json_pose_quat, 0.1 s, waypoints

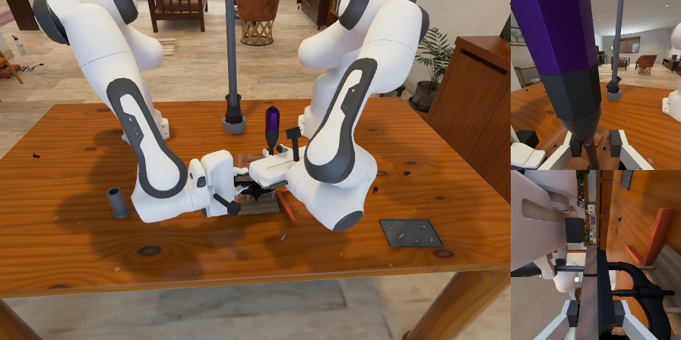R 493 21 133, -36 93 0, 0 0 -100, 34. L 470 105 207, -90 -44 2, -44 90 -5, 29. Camera 1118 3 669, -78 6 -63, 7 100 1
{"right": {"position": [0.493, 0.021, 0.133], "rotation": [0.694, -0.696, -0.129, 0.130], "gripper": 0.034}, "left": {"position": [0.470, 0.105, 0.207], "rotation": [0.690, 0.142, -0.687, 0.177], "gripper": 0.029}}

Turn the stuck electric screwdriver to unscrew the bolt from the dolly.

{"right": {"rotation": [0.694, -0.696, -0.132, 0.130], "gripper": 0.000}, "left": {"rotation": [0.692, 0.143, -0.685, 0.179], "gripper": 0.000}}
